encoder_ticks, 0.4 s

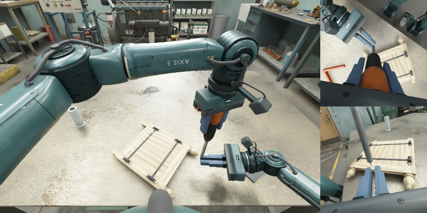R joints 2 50 -26 100 -53 54 -94, 382 -155 97, 17 96 -24, 98 -18 0, 8. L joints 96 -10 -86 76 -84 94 -75, 386 -142 273, -3 -1 -100, -33 94 0, 37. Torso joints 408. Base. Head 0 41. Camera 114 0 584, 75 0 -66, 0 -100 0
2067,2618,1752,3186,1441,2661,983,8,3138,1938,1075,2911,1095,3119,1199,37,408,0,0,2048,2048,2515

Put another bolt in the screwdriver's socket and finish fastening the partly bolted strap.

2036,2672,1792,3191,1485,2684,998,9,3134,2032,1078,2999,1097,3123,1193,27,408,0,0,2048,2049,2515
